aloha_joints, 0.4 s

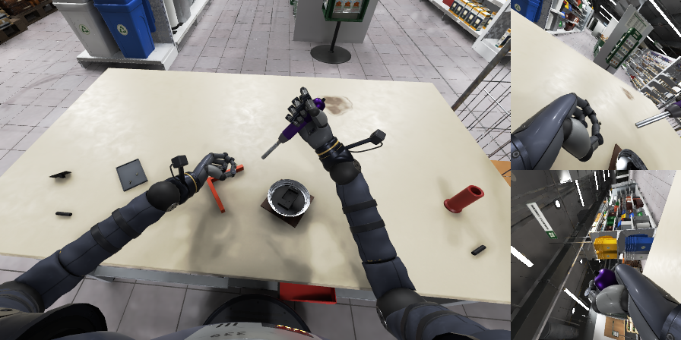R joints 15 12 -16 98 138 -31 17, 551 -55 1078, -7 70 71, 99 16 -5, 0, tips 34 60 105, 20 36 72, 6 35 71, -9 32 64, -22 31 61. L joints 10 42 -36 115 24 -25 98, 513 85 857, 24 -91 -35, -95 -28 9, 0, tips 18 -41 106, 20 -53 107, 6 -45 64, -11 -42 57, -22 -41 52. Torso joints 656. Base. Camera 124 5 1360, 60 4 -80, 7 -100 0
[0.168, 0.735, -0.625, 2.009, 0.417, -0.440, 1.713, 0.00, 0.018, -0.041, 0.106, 0.020, -0.053, 0.107, 0.006, -0.045, 0.064, -0.011, -0.042, 0.057, -0.022, -0.041, 0.052, 0.270, 0.206, -0.287, 1.713, 2.404, -0.547, 0.293, 0.00, 0.034, 0.060, 0.105, 0.020, 0.036, 0.072, 0.006, 0.035, 0.071, -0.009, 0.032, 0.064, -0.022, 0.031, 0.061, 0.656, 0.000, 0.000, 0.000]

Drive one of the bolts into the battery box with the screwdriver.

[0.267, 0.652, -0.766, 1.902, 0.459, -0.256, 1.631, 0.00, 0.019, -0.043, 0.105, 0.020, -0.050, 0.105, 0.006, -0.044, 0.065, -0.011, -0.042, 0.058, -0.021, -0.041, 0.053, 0.271, 0.209, -0.289, 1.716, 2.402, -0.543, 0.295, 0.00, 0.034, 0.072, 0.097, 0.022, 0.044, 0.052, 0.006, 0.041, 0.052, -0.010, 0.042, 0.051, -0.023, 0.042, 0.050, 0.656, 0.000, 0.000, 0.000]
